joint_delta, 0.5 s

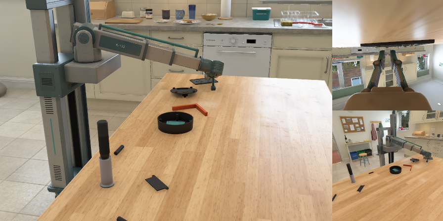R joints -17 74 125 125 62 -86 74, 632 385 35, -32 83 -47, -93 -36 0, 13. Torso joints 605. Base. Camera 935 -1843 674, -23 91 -36, 97 24 -2

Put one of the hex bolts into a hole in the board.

R500495499499497513501500
